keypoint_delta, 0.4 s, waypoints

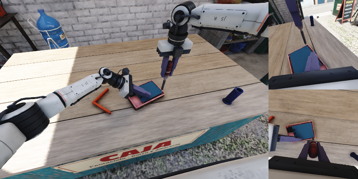R 162 379 431, 0 100 0, 98 0 19, 30. L 75 494 389, 82 57 3, 4 0 -100, 0. Base. Camera 559, 0 76 65, 100 0 0

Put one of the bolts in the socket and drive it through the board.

R501500499530500508471500497 L500500500500500495499500504 B500500500
